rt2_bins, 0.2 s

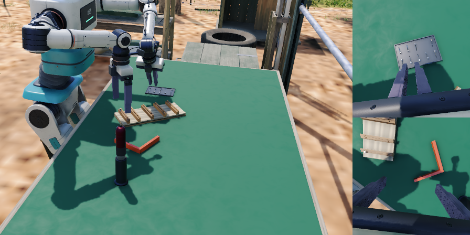R 379 -328 927, 0 0 -100, 57 -82 0, 128. L 427 118 835, 5 46 -88, 99 -11 -1, 18. Base. Camera 729 -1654 1598, -9 88 -47, 99 13 6

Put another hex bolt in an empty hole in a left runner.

0 128 128 128 128 128 128 0 130 140 118 144 126 140 219 128 128 128
